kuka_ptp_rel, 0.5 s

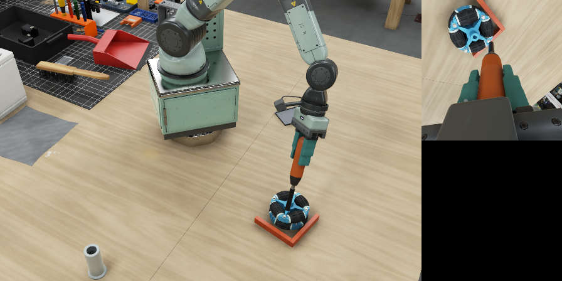R joints -47 35 -16 108 -24 34 -36, 446 177 224, 30 -26 -92, 95 5 29, 33. Camera 1254 -290 1082, -72 20 -66, 27 96 0

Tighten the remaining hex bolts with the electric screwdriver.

GRIP(23.4)
